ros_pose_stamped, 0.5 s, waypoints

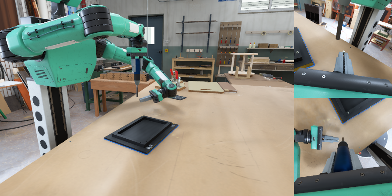R 411 198 272, 0 0 -100, -42 -91 0, 34. L 418 237 76, -69 -68 -23, -71 71 3, 2. Base. Camera 913 -687 391, -43 86 -28, 90 44 0
right_pose: {position: {x: 0.4105, y: 0.1980, z: 0.2715}, orientation: {x: 0.976, y: -0.216, z: 0.000, w: 0.001}}
right_gripper: {position: 0.0344}
left_pose: {position: {x: 0.4176, y: 0.2374, z: 0.0765}, orientation: {x: 0.310, y: -0.720, z: 0.225, w: 0.579}}
left_gripper: {position: 0.0018}
base: {forward: 0.0000, left: 0.0000, turn_left: 0.000}

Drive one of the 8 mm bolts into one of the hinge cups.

right_pose: {position: {x: 0.4102, y: 0.1981, z: 0.2730}, orientation: {x: 0.977, y: -0.215, z: 0.001, w: 0.001}}
right_gripper: {position: 0.0002}
left_pose: {position: {x: 0.4100, y: 0.2070, z: 0.0805}, orientation: {x: 0.288, y: -0.695, z: 0.251, w: 0.609}}
left_gripper: {position: 0.0017}
